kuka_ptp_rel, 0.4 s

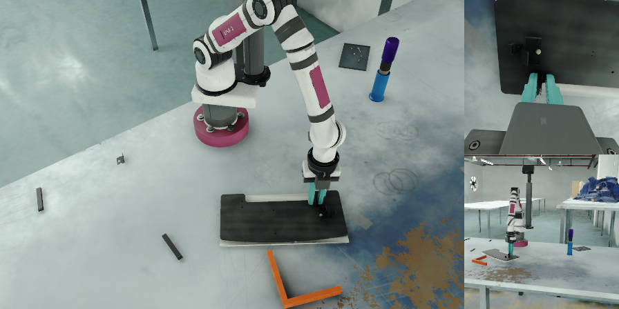R joints -52 41 108 -9 36 30, 240 305 28, 0 0 -100, 21 -98 0, 12. Camera 812 264 857, -63 -18 -76, -21 98 -6

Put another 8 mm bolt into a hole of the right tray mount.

PTP_REL {A1 -0.01, A2 -1.10, A3 0.19, A4 -0.29, A5 1.07, A6 -0.27}
GRIP(10.2)
